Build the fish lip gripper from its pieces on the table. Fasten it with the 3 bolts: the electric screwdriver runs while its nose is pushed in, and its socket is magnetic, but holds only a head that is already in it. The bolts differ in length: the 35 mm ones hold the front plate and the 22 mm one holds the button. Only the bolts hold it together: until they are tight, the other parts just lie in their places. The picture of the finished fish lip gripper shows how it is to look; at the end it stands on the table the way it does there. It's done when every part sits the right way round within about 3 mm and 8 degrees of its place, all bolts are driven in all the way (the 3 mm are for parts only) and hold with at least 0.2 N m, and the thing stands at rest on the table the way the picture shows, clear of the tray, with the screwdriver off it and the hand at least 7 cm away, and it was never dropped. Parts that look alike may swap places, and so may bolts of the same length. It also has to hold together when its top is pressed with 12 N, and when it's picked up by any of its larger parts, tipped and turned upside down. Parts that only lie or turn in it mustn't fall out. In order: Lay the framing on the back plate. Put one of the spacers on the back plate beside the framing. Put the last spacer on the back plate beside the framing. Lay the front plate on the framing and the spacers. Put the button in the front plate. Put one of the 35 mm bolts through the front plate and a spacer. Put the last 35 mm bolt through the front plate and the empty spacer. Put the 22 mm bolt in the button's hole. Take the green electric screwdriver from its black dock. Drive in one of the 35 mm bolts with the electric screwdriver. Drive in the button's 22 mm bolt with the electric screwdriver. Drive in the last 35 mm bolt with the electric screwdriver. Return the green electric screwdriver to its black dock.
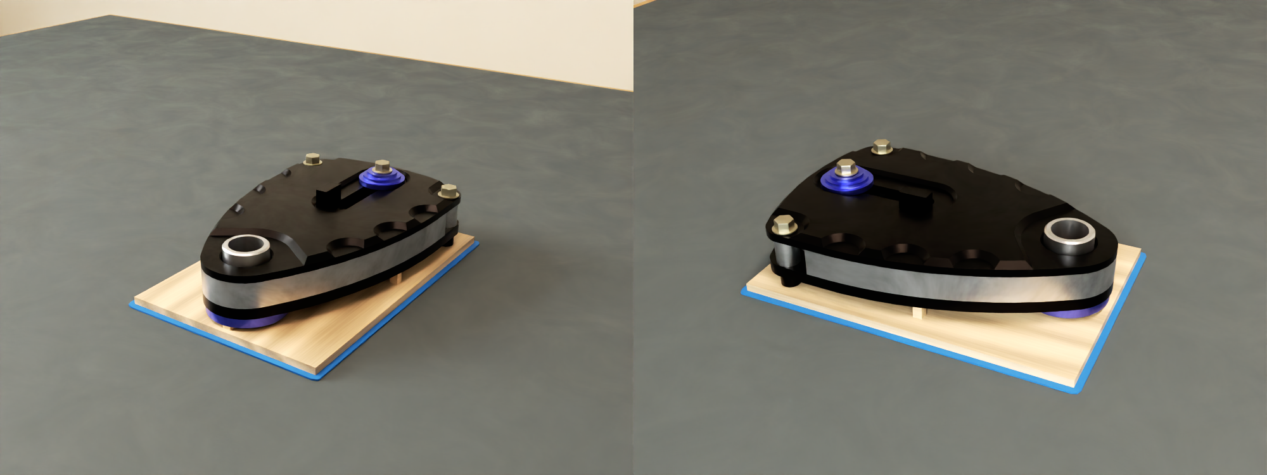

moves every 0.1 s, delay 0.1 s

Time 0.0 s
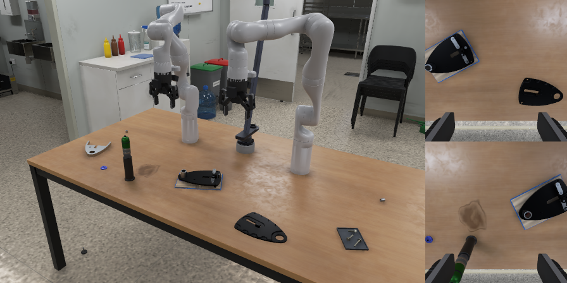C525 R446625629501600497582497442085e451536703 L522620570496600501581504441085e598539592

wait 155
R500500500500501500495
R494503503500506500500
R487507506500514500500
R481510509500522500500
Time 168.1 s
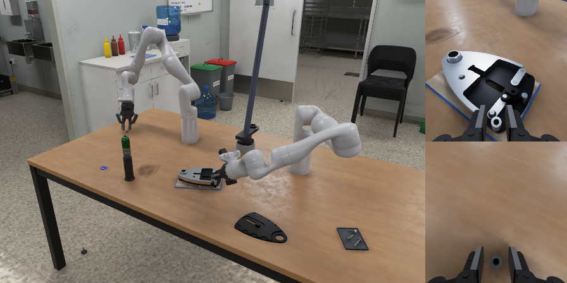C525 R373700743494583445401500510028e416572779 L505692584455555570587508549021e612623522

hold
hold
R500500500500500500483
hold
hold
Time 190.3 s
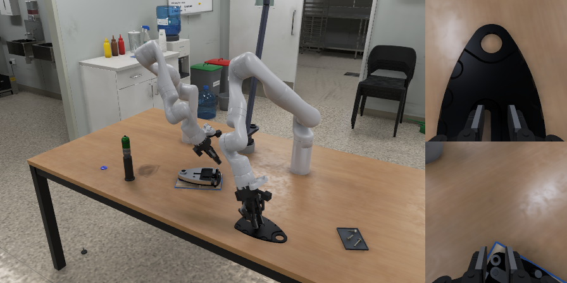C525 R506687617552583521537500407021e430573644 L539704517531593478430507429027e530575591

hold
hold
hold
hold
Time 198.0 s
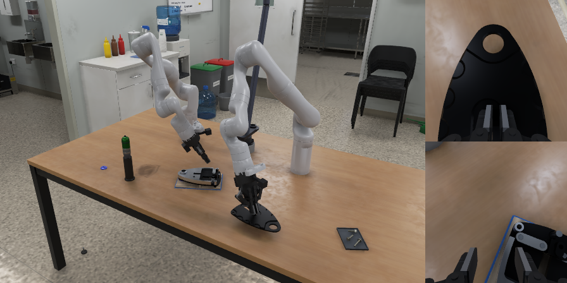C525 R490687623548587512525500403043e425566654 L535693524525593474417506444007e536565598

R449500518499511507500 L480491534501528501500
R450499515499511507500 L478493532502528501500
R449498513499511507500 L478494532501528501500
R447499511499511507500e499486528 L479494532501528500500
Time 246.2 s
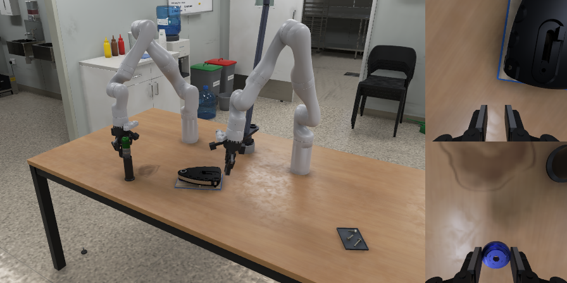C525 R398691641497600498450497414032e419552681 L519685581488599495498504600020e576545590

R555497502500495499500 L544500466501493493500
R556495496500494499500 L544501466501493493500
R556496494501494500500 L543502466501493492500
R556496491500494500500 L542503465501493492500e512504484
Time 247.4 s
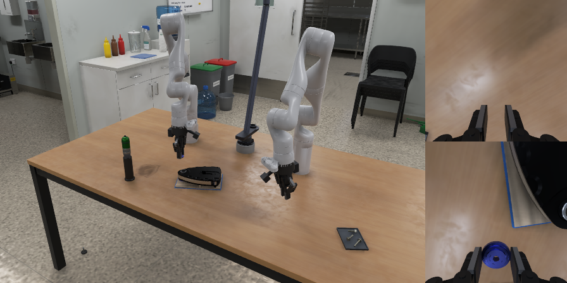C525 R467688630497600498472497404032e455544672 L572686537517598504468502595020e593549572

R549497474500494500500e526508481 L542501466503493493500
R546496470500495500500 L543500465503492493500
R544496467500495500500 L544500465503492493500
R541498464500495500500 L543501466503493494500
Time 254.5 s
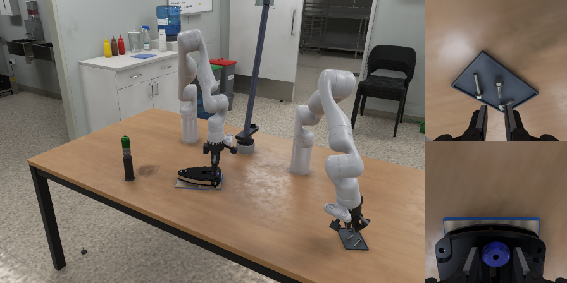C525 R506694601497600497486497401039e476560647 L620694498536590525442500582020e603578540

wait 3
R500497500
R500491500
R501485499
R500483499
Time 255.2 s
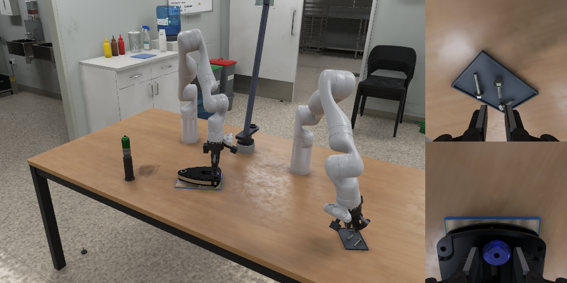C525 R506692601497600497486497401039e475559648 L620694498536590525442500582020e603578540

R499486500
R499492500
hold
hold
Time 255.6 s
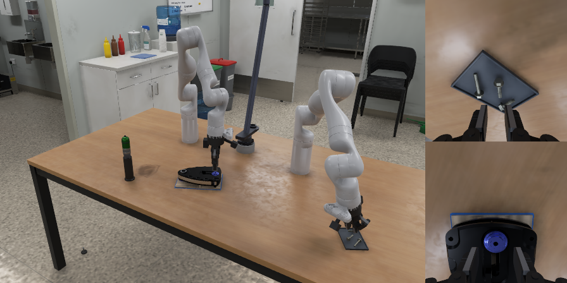C525 R506686601498600497486497401039e474557651 L620694498536590525442500582020e603578540

R500501500
hold
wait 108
L499505500500501500500
L498516501
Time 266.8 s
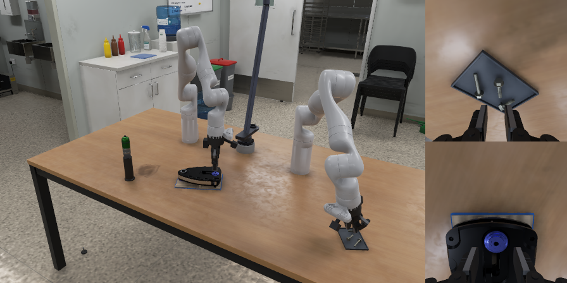C525 R506687601497600497486497401039e474557650 L620694498536590525442500582020e603578540

L498524502500501500500
L499522501
L499515500
L499512500
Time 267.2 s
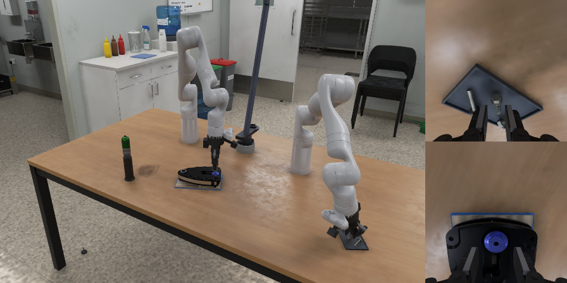C525 R506687601497600497486497401039e474557650 L619701498536590525443500582020e602582538

L500509500
hold
L499503500500501500491
hold
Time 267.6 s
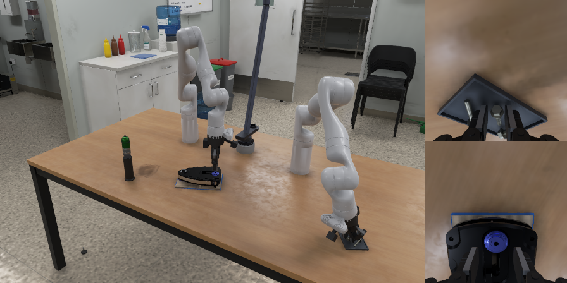C525 R506687601497600497486497401039e474557650 L619704498536590524443501582020e602584537

hold
hold
hold
L500503501500500500496
hold
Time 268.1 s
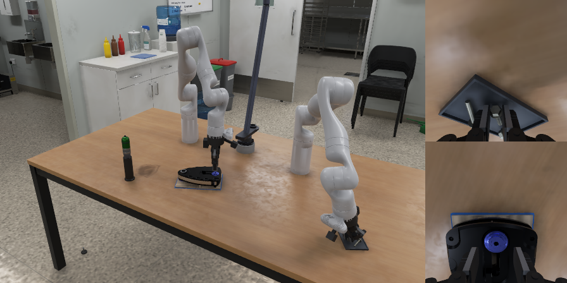C525 R506687601497600497486497401039e474557650 L619704498537590524444501583014e602583537

hold
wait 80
R494496501500502500519 L499495502
R484489502500507500500 L497481502500501501500
R471480502500513500500 L488469506498505504500
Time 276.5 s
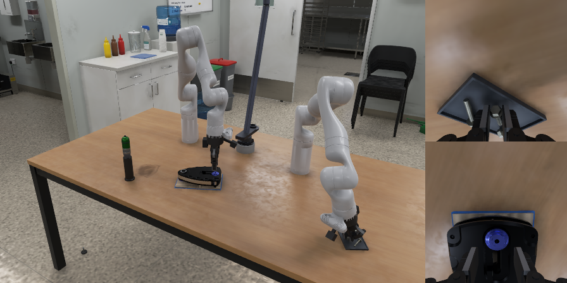C525 R504686601497600497484497401049e474556651 L619703499537590524444501583013e602583537

R461474503500517500500 L475468515496509508500
R455471504500520500500 L464478525495512511500
R454472505500521500500 L458485529495515514500
R454472505501521500500 L455490530496516515500
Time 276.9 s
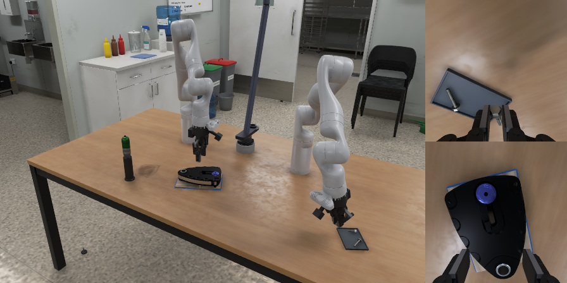C525 R488675602497600498459496409058e467550660 L608692506528595514457500590013e603568548

R452472504501521500500 L456495531497516516500e518475527
R450472503500521500500 L455497531498516517500
R452473504500521500500 L456495531499516517500
R452474503500521500500 L454495531500516517500
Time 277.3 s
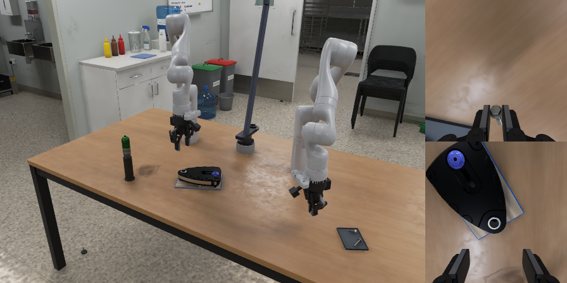C525 R467663603496600499433497426058e461545669 L589690519508600505480496598013e609557560

R452474502500521500500 L454495531501516517500
R450475502501522500500 L454496532502516517500
R450476502501522500500 L454496532503516517500
R449479503500522500500 L453496532505516516500
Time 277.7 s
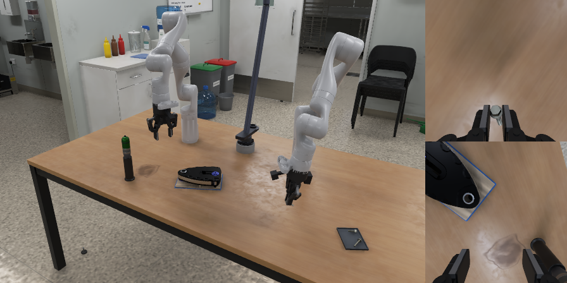C525 R449653603496600500415497448058e456542675 L572689531488599506503494600013e616553565

R448481503500522500500 L453496533506516516500
R447483504500523500500e491503496 L453495534507516516500
R448485505501523500500 L454494534507516516500
R452489505500521500500 L455494533508516515500
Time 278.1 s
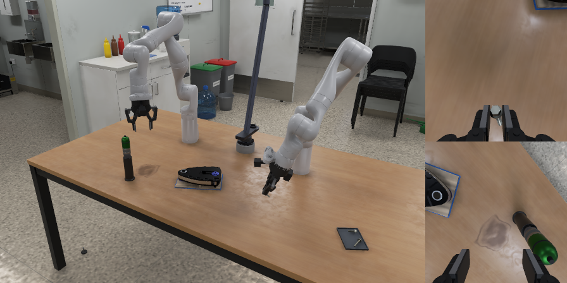C525 R423643604497600501402497483058e452543676 L550687547468592521531490594013e622558560

R458495504500519500500 L456494532509516514500
R468503503500514500500 L455495532511516514500
R481513502501508500500 L456496534511516513500
R490514501500504501500 L456496534512516512500
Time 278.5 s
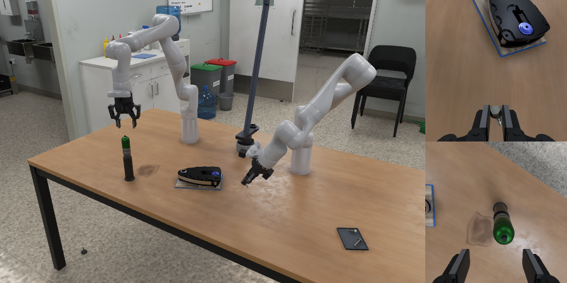C525 R407642605498600502400498507058e446545673 L532684561458581541555487583013e622570548

L455496533512516511500
L457497532512516510500
L461499531512515509500
L467502526510512507500
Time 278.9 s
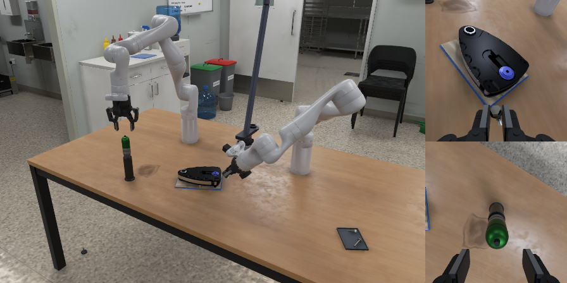C525 R405645605497600502401497509058e445546671 L513683575459565564575484564013e612589534

L474505520508509505500
L482509514506506504500
L489515509504504502500
L494515504502502501500
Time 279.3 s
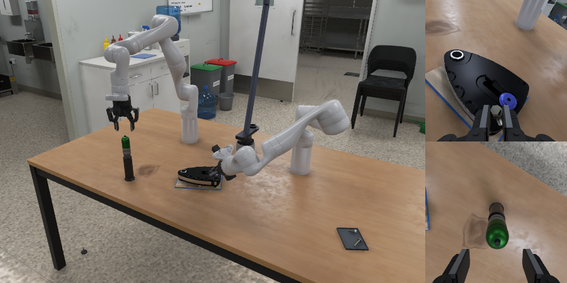C525 R405645605497600502400497509058e445546671 L503686583464555575583483552013e599604527

L498508501
hold
hold
hold
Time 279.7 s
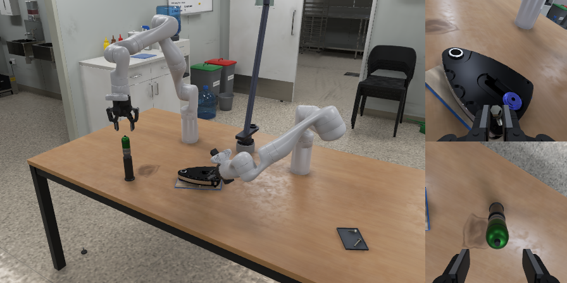C525 R405645605497600502400497509058e445546671 L502689583464554577584483551013e596609526

L500500500
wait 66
L500502499
L499505498499500500500
L499506498
L499504500
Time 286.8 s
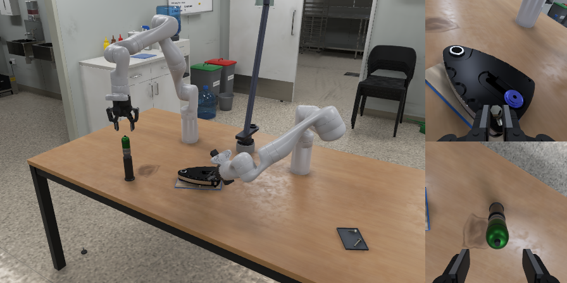C525 R405645605497600502400497509058e445546671 L502690583464554576584483552013e596609526

L499503500
L500502501
L500502501
L500503501
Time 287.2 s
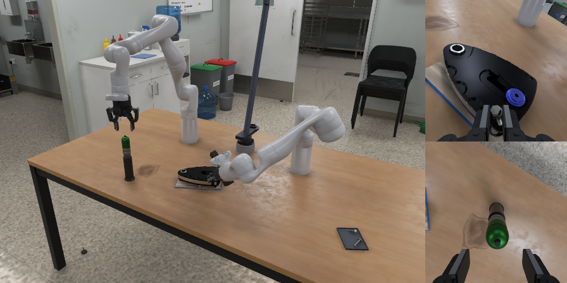C525 R405645605497600502400497509058e445546671 L502691583464554576584483552013e596610525

hold
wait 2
L501502502
hold
hold
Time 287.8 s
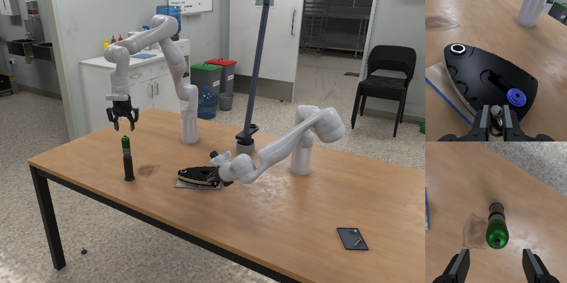C525 R405645605497600502400497509058e445546671 L502691583464554576584484552013e596610525

L501501501
L500500500
hold
L498500500
L498500499499500501500
L499500500498500503500
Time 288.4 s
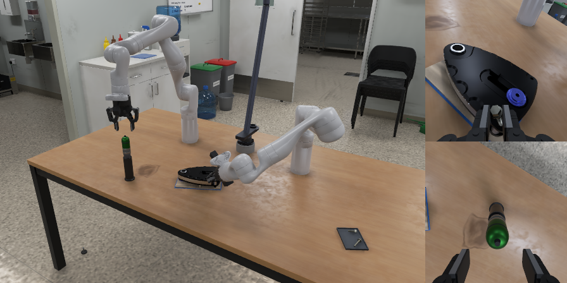C525 R405645605497600502400497509058e445546671 L502691583464554576584483552013e595610525

L501499501496500506500
L502499501494500509500
L504500502493500511500
L505501502493500512500
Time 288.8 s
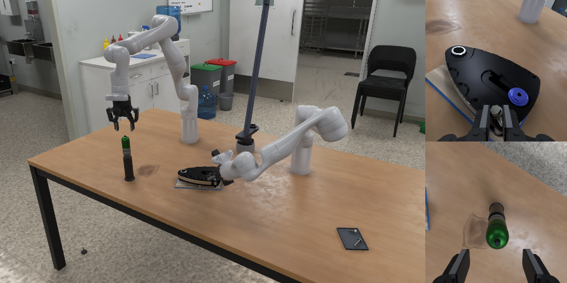C525 R405645605497600502400497509058e445546671 L502691583460556573585493552013e599609525

L505501503493500512500
L505501503493500512500
L505501503494500510500
L504502502496500507500
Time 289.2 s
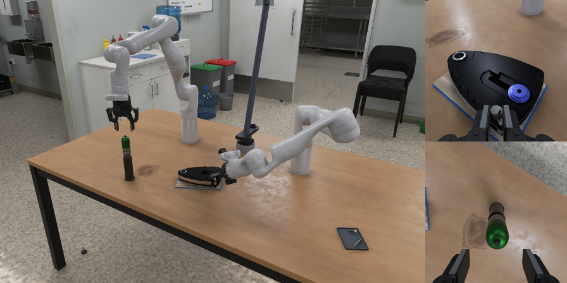C525 R405645605497600502400497509058e445546671 L503692584451555568585512552013e610611525

hold
hold
hold
hold
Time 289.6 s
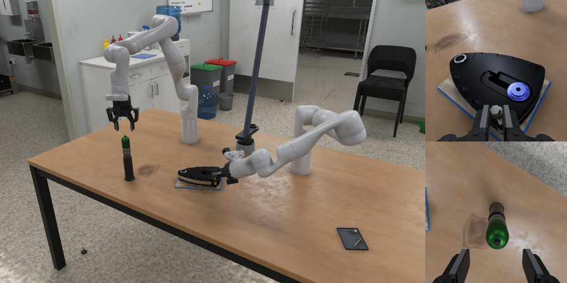C525 R405645605497600502400497509058e445546671 L504692584446554565583522551013e614613524

L501501501
L501502501
L501504501
L501505501
L501505501
hold
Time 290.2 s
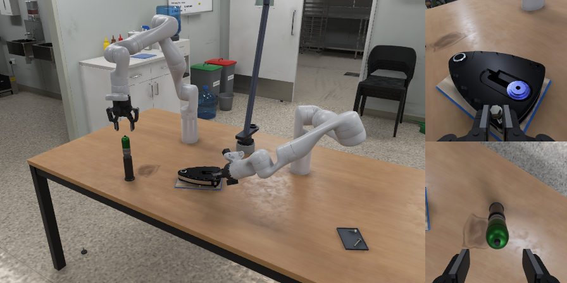C525 R405645605497600502400497509058e445546671 L504694584446554565583522551013e614614524

L500502501500501500515
L500501501500501500511
hold
hold
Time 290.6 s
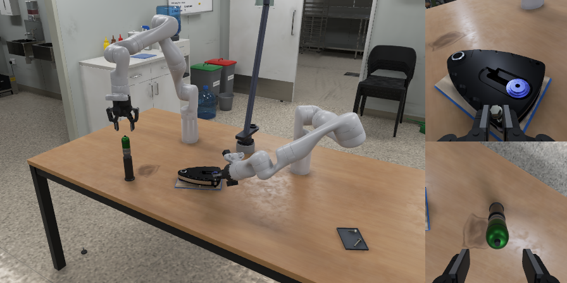C525 R405645605497600502400497509058e445546671 L504695584446554565583522551013e613614524

hold
hold
hold
hold
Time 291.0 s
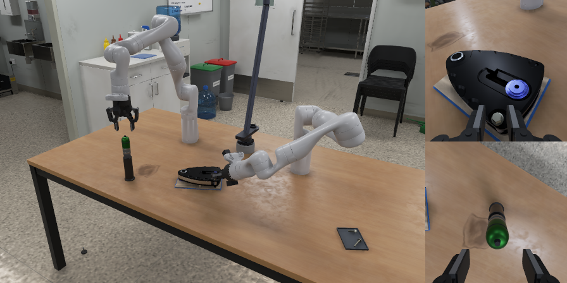C525 R405645605497600502400497509058e445546671 L504695585447554565584522550025e613614524

hold
hold
L500499500
L500494500
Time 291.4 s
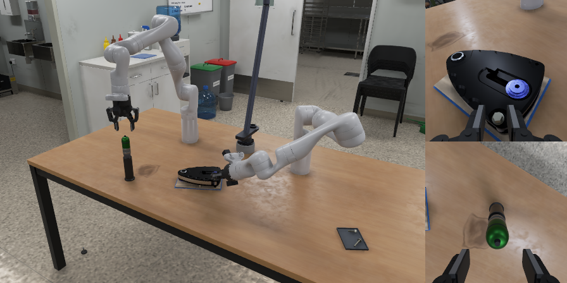C525 R405645605497600502400497509058e445546671 L504695584446554565583522551024e613614524

L501487500
L503482497
L505480495
L505480492
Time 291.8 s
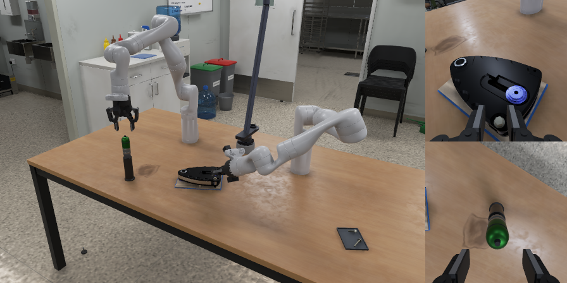C525 R405645605497600502400497509058e445546671 L505689584446554565583522551025e615611525

L505483492
L504490494
hold
hold
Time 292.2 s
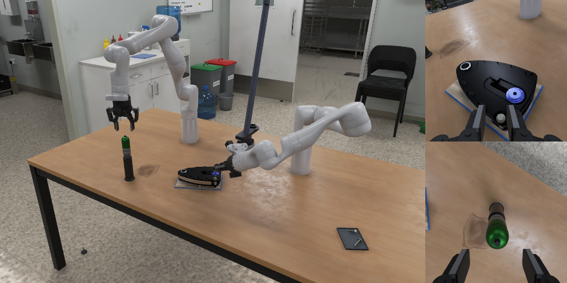C525 R405645605497600502400497509058e445546671 L507683581447554565583522551024e618606527

L499500500
hold
hold
L500500500
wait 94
L501500499500499499494
L505501496496494497500
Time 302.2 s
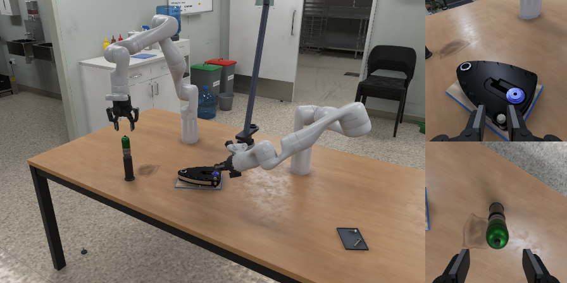C525 R405645605497600502400497509058e445546671 L507683581446554565583522551024e618606527

L510501491492488493500
L515501488489483490500
L519501486488479488500
L521501485489478486500
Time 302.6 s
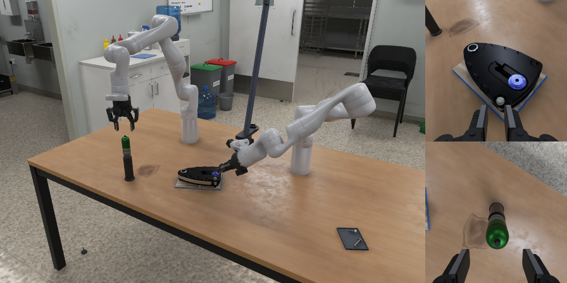C525 R405645605497600502400497509058e445546671 L511683577443567547575520563018e621591533

L521501484490478485500
L520501486491478485500
L521502486492478484500
L521501485494478484500
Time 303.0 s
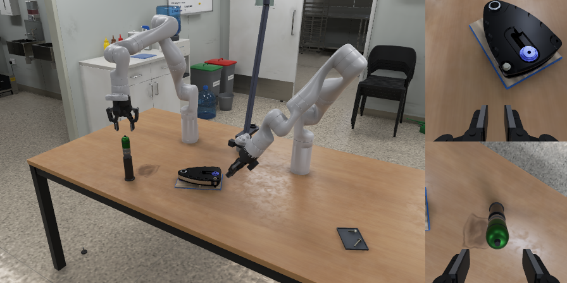C525 R405645605497600502400497509058e445546671 L520684571448584519554515582018e616563553

L521500485495477484500
L520500486497478485500
L519500488498479486500
L520501487499479486500
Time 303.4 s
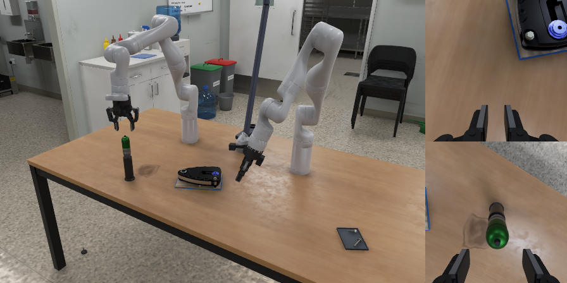C525 R405645605497600502400497509058e445546671 L529684565465594500528510596018e601546576

L520501487500479487500
L522501487501478487500
L523501487502477487500
L523500486503475488500
